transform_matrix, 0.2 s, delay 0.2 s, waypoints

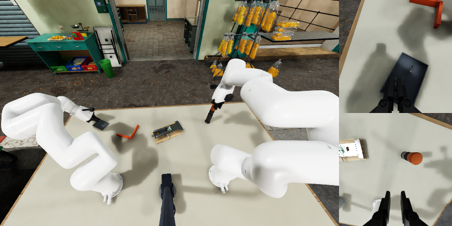R 399 -352 292, -1 0 -100, 29 -96 0, 21. L 547 568 46, 0 -59 -81, -100 0 0, 6. Camera -83 -6 805, 65 -5 -76, -8 -100 0
right matrix: 0.957 0.291 -0.007 0.399 0.291 -0.957 0.002 -0.352 -0.006 -0.004 -1.000 0.292; gripper: 0.021
left matrix: 0.001 -1.000 0.002 0.547 -0.807 -0.002 -0.591 0.568 0.591 -0.001 -0.807 0.046; gripper: 0.006

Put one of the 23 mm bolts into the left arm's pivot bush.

right matrix: 0.956 0.294 -0.016 0.399 0.294 -0.956 -0.002 -0.352 -0.016 -0.003 -1.000 0.292
left matrix: 0.089 -0.996 -0.028 0.541 -0.816 -0.057 -0.575 0.547 0.570 0.075 -0.818 0.071
